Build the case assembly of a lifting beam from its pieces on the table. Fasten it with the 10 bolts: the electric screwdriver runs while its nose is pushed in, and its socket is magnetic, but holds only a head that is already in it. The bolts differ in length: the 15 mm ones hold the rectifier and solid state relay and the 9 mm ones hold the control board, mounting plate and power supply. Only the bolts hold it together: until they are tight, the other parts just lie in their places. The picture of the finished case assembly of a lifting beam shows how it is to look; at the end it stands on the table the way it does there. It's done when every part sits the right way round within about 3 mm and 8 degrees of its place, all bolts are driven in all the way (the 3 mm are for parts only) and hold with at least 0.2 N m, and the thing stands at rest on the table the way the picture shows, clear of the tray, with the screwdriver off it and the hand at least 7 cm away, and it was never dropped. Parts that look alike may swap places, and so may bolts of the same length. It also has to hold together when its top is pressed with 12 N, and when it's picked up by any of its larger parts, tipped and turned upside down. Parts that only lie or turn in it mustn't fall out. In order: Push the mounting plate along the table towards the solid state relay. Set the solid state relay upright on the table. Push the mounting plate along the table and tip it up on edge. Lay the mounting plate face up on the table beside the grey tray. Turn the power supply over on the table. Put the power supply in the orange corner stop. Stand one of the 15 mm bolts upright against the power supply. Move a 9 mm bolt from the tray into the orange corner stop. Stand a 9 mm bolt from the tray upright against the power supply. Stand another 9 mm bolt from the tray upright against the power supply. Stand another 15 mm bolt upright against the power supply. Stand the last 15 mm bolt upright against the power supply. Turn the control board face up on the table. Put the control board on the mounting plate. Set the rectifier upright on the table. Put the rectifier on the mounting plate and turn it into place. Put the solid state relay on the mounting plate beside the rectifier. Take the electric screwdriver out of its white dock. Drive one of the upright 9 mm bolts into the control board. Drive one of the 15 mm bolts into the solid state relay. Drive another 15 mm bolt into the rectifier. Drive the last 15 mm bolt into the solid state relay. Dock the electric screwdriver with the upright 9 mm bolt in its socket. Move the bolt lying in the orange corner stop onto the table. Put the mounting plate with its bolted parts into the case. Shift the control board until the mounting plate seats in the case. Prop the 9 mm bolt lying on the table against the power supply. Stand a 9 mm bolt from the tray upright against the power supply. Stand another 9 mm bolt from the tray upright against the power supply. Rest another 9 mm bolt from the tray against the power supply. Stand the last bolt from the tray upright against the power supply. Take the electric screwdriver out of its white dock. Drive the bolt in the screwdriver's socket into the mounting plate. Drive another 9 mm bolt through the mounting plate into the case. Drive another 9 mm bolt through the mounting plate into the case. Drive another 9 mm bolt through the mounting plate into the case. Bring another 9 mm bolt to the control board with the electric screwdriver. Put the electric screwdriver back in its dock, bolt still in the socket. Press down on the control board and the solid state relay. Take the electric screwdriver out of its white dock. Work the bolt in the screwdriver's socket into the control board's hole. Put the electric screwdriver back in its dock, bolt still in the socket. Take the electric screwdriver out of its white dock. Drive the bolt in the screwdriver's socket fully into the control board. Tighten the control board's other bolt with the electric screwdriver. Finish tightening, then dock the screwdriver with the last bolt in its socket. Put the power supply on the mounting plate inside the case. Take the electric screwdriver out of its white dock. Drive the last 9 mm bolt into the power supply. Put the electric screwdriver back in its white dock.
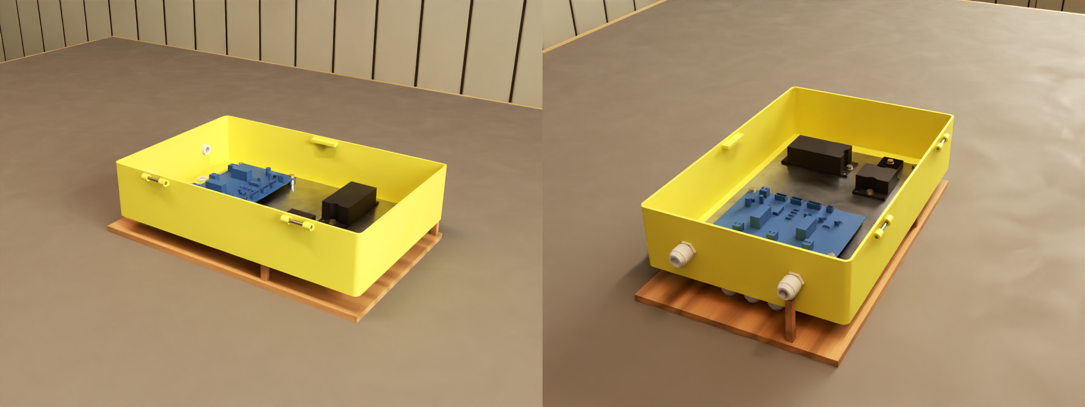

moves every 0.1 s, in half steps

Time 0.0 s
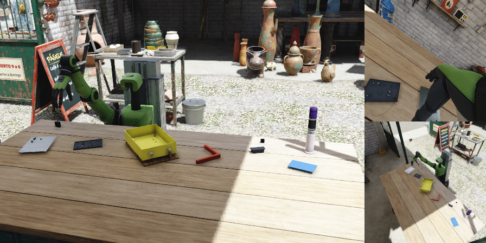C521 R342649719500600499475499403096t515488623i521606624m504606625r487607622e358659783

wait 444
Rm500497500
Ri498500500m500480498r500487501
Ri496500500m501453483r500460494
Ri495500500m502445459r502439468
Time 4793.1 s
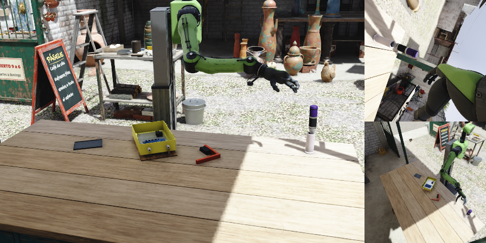C521 R613622654520533408597504523073t515503624i524589626m506592625r490540566e510598713

R448580511534514493500t502529498i499486500m500486499r500500497
R446580512536514492500t500497500i500502500m500499500r500500501
R447578514533516491500r500500502
R444576513534518493500t499483500
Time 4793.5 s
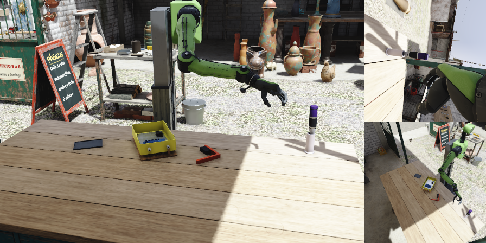C521 R602640657514554417599494512061t515511625i523586626m506587625r490540566e503598712

R442572514531518492500
R440568513531518492500
R435564513531520492500
R433560514531522492500
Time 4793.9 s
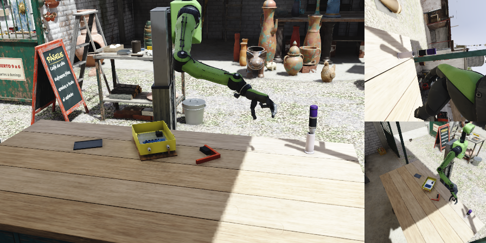C521 R589655660507571430599487497069t515505624i524589626m506589625r490540566e496596712

R434558516530522493500
R434556516530524493500
R433554516528524493500
R430550515528524493500
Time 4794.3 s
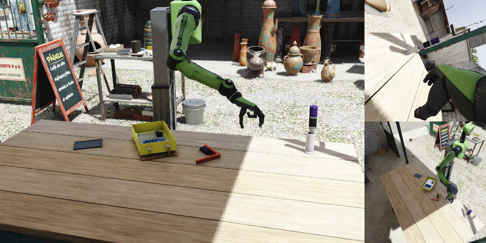C521 R576667663501584446596485477069t515505624i524589626m506589625r490540566e490594712

R430546515528526493500
R428544516526526494500
R426540517526528494500
R425536515524528495500
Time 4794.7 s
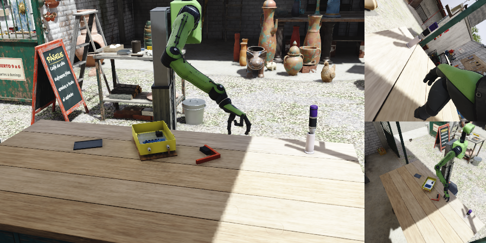C521 R561676667496593463589487457069t515505624i524589626m506589625r490540566e484590712

R427532515523528493500
R427530515523530493500
R425528514522532494500
R425526514520532495500
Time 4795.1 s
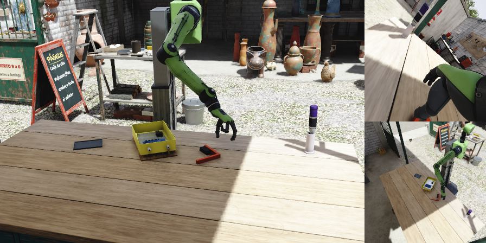C521 R546683670494598480578492437069t515505624i524589626m506589625r490540566e479586711

R426522513520530495500
R429518514518530496500
R433514512516528497500
R443510509514526496500
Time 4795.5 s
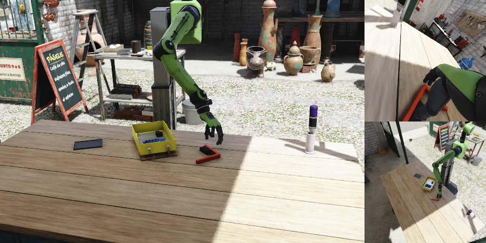C521 R531687673495600495562499422069t515505624i524589626m506589625r490540566e476581710

R451506508510522498500
R463506506508516498500
R476506505504510498500
R486508502502506499500
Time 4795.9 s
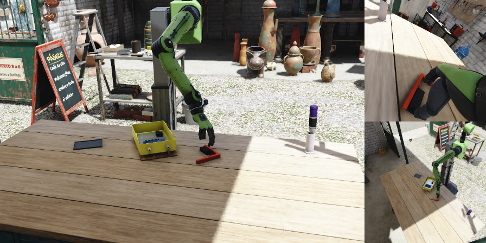C521 R524689674496600501552503415069t515505624i524589626m506589625r490540566e474579710

R494510501499502498500
R498510501
hold
hold
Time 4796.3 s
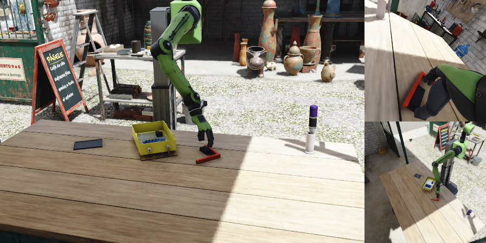C521 R523691674497600501551503414069t515505624i524589626m506589625r490540566e473582712

hold
hold
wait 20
R500500500
R501508497499500498500
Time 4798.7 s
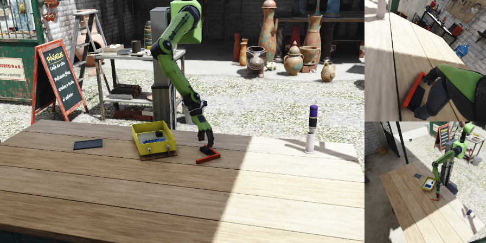C521 R523691674497600501551503414069t515505624i524589626m506589625r490540566e473582712

R504520494498500496500
R503526496498502496500
R502528499
R502526499497500499500
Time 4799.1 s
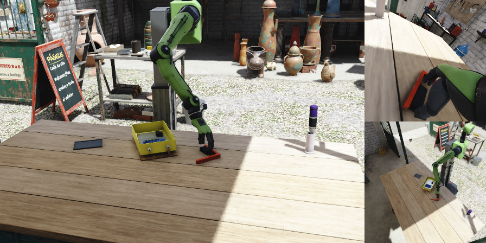C521 R523696673499600500551501414069t515505624i524589626m506589625r490540566e471589716

R502522499
R502516499
R502512499
R502508499
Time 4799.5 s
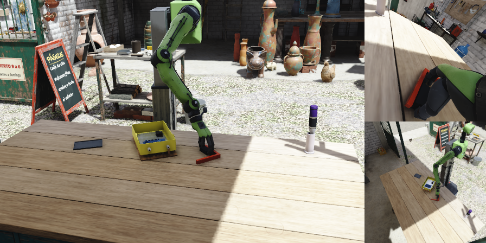C521 R524699673499600499551500414069t515505624i524589626m506589625r490540566e472594719

R501506502
R501504502500500500500
hold
hold
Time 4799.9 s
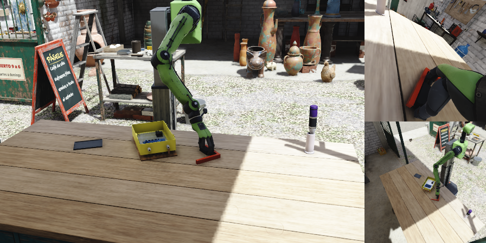C521 R524700673499600499551500414069t515505624i524589626m506589625r490540566e472596720

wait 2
Rt500505500i500496500m500495500
hold
Rt500505500i500496500m500495500
Rt500504500i500496500m500495500
Rt500504500i500496500m500495500
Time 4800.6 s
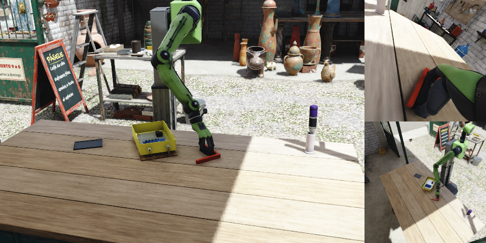C521 R524700673499600499551500414059t515510624i523584626m506583625r490540566e472596720

Rt500504500i500496500m500495500
Rt500504500i500495500m500495500
Rt500499500i500495500m501500500
Rt500501500i500500499m500499500
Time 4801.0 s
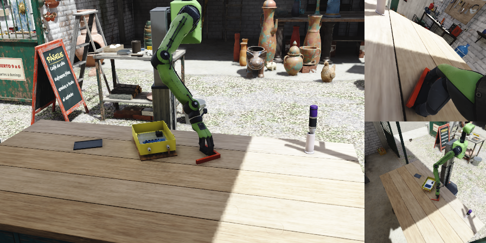C521 R524700673499600499551500414053t515512625i523580626m506579626r490540566e472595720

Rt500510499i500497499m500496499r500500498
Rt501520497i500494499m500491498r500500497
Rt501523496i499490499m500489497
Rr500500497
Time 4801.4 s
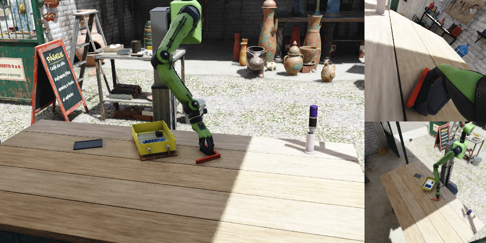C521 R524700673499600499551500414050t515514624i524580625m506579625r490540564e472596720

Rt501522496i499488499m499487497r500500497
hold
Rr500500497
hold
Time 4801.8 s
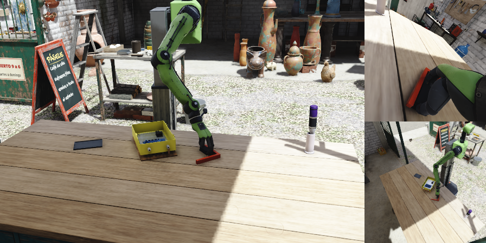C521 R524700673499600499551500414050t515514624i523579625m506578625r490540560e472596720

Rr500501497
hold
R500498500r500501498
R500496500r500501498
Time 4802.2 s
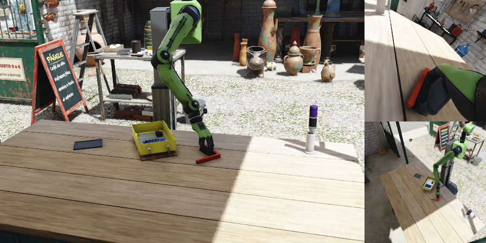C521 R524700673499600499551500414050t515514624i523579625m506578625r490542557e472595720

R500494500
R500490500r500501499
R500486500
R500480500r500501500
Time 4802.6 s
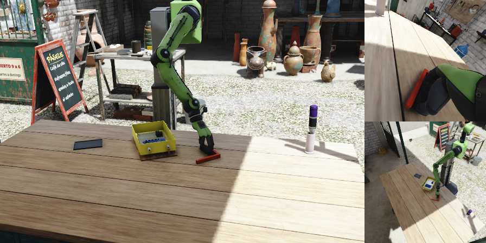C521 R524698673499600499551500414050t515514624i523579625m506578625r490543556e472593719

R500476500
R501482502502500499500
hold
R499498503500500500500
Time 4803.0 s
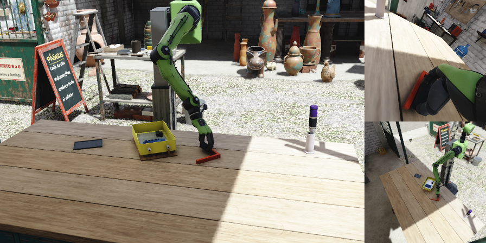C521 R524695673499600500551501414050t515514624i523579625m506578625r490543556e472589716

hold
hold
R500500500
Rm500488497
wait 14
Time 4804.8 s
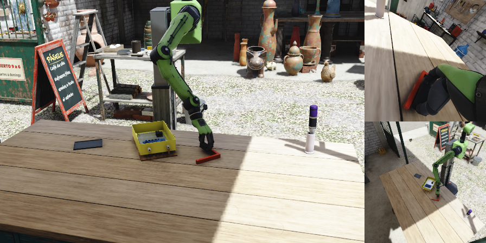C521 R524695673499600500551501414050t515514624i524579625m506578625r490543556e472589716

hold
hold
hold
Rt502523496
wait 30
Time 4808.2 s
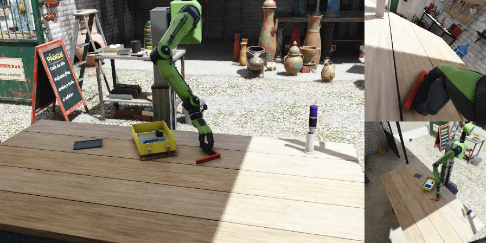C521 R524695673499600500551501414050t515514624i524579625m506578625r490543556e472589716

hold
hold
hold
hold
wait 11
